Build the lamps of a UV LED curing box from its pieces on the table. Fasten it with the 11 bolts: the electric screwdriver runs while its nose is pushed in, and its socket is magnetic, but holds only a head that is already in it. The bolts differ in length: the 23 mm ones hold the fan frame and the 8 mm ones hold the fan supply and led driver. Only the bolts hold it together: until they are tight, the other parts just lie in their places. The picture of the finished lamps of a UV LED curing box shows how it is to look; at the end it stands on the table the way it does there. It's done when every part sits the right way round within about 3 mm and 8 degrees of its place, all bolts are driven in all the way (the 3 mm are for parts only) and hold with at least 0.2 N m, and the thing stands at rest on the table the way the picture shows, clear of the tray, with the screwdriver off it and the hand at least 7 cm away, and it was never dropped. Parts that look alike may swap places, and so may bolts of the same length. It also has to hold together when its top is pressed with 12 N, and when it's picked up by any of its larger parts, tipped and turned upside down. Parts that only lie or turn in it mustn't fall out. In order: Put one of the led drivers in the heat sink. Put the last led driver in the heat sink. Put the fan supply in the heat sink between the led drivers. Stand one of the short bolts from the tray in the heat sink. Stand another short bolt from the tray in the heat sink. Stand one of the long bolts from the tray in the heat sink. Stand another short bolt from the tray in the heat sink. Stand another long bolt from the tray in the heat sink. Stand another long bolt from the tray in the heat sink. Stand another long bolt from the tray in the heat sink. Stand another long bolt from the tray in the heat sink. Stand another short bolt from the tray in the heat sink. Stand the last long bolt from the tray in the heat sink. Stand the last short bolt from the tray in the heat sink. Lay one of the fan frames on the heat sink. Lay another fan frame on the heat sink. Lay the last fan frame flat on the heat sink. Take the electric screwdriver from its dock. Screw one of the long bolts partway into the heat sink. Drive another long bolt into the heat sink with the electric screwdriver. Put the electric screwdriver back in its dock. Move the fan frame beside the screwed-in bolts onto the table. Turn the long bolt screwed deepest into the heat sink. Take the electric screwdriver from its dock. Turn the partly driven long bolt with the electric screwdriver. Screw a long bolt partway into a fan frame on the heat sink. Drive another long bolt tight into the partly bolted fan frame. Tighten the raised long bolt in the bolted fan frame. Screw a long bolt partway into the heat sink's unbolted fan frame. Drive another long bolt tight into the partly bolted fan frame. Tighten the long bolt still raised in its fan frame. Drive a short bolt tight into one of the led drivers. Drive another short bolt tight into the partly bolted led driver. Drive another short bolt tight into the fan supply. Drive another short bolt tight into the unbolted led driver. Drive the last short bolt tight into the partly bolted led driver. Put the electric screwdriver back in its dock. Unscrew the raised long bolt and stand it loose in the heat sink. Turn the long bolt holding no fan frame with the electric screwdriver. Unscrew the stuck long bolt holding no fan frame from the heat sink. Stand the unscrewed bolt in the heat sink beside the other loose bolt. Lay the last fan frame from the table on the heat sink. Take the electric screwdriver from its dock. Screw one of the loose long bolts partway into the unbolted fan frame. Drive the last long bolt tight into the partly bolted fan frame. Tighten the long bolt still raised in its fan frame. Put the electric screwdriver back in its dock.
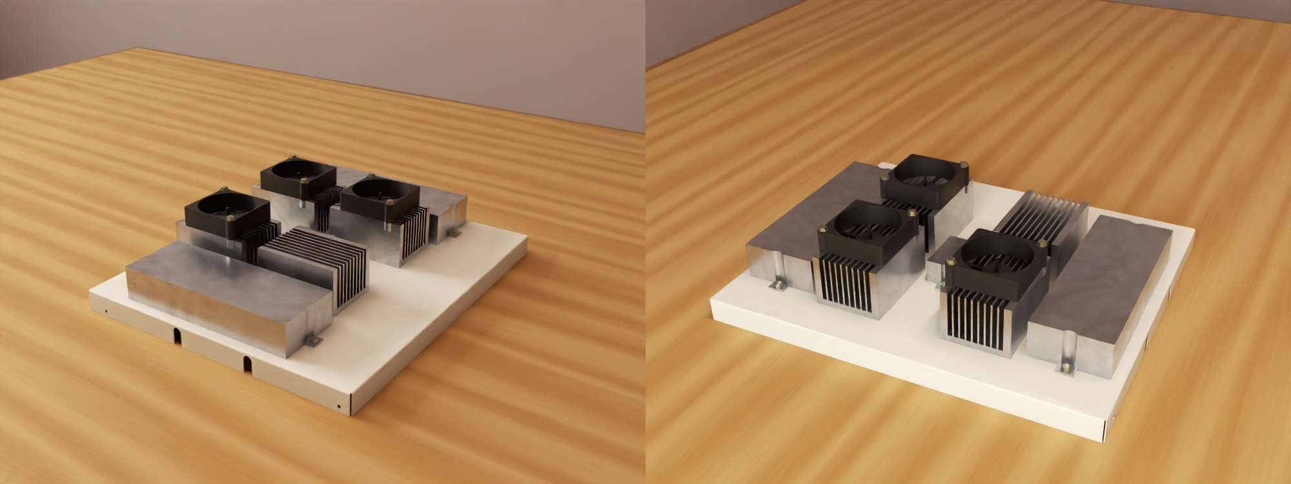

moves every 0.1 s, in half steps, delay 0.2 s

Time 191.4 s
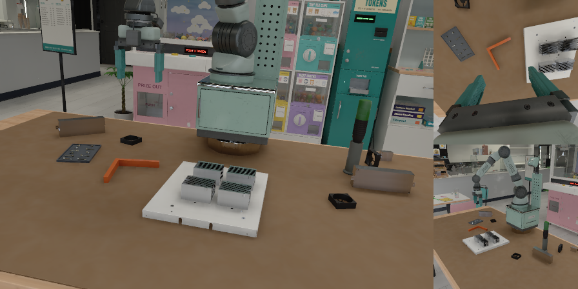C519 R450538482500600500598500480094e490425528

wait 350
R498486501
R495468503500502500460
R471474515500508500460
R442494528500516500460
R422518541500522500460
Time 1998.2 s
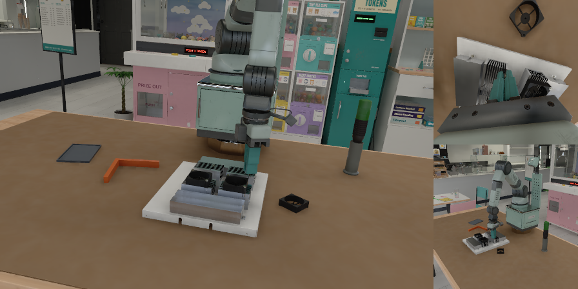C519 R526588457500600499524499403006e529452485

R501502502500498500500
hold
R501500502500496500500
hold
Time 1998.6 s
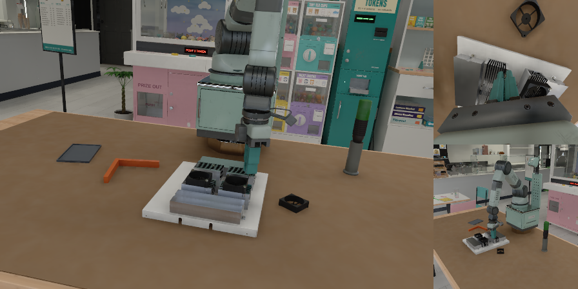C519 R526588457500600500526500403006e529452485

R499500503
R499500503502498499500
hold
R499500503502496499500
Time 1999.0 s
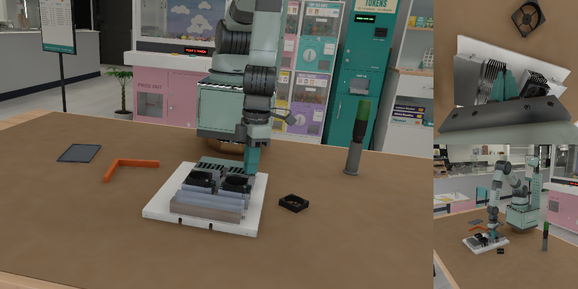C519 R526588457500600499528499404006e528452485

hold
hold
R499500503500498500500
hold
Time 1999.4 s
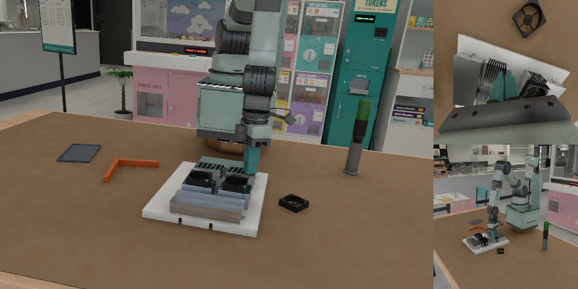C519 R526588457500600499530499405006e528452485

R499500503501496502500
hold
hold
R499500503502498499500
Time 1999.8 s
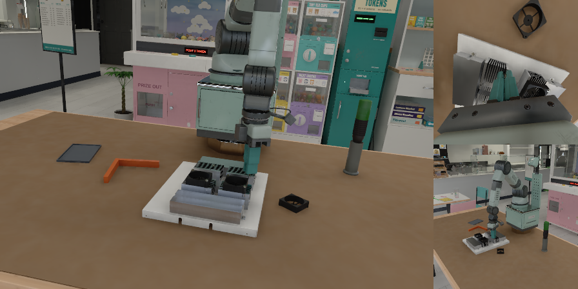C519 R526588457500600499532499405006e528452485

R499500503502496499500
hold
R499500503500498500500
R499500503500498500500
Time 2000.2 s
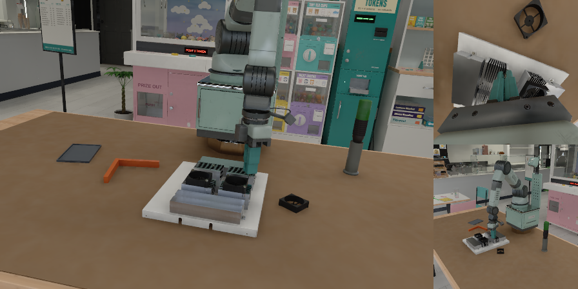C519 R526588457500600499533499406006e528452485

hold
R499500503503498501500
R499500503503496501500
hold
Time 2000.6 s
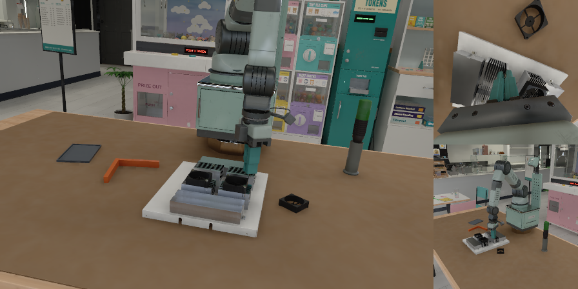C519 R526588457500600499534499406006e527452485

R499500503500498500500
R499500503500498500500
R501500502
R501500502500496500500
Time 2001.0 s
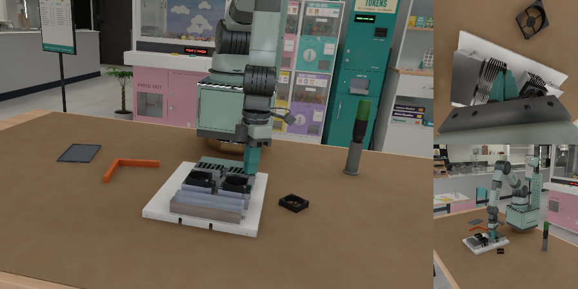C519 R526588457500600499536499407006e527452485

hold
hold
R501500502503498501500
R501500502503496501500
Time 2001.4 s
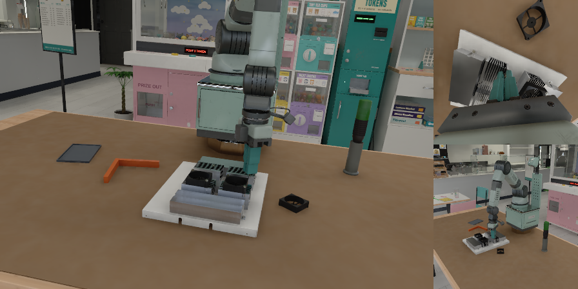C519 R526588457500600499538499407006e527452485

hold
R501500502500498500500
R501500502499498498500
hold
